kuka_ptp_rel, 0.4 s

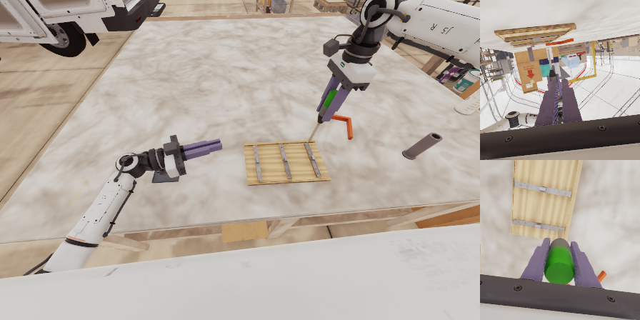R joints 98 49 -95 78 -84 92 -60, 539 -330 187, 0 2 -100, 100 -2 0, 37. L joints 14 26 -21 91 -69 56 -82, 491 30 125, 26 -96 -7, 96 26 1, 8. Torso joints 338. Base. Camera 141 -8 535, 56 -6 -82, -11 -99 0

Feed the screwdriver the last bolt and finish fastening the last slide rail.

R: PTP_REL {A1 -1.60, A2 0.52, A3 -0.35, A4 0.75, A5 -0.76, A6 -1.77, A7 0.15}
R: GRIP(27.2)
L: GRIP(9.0)
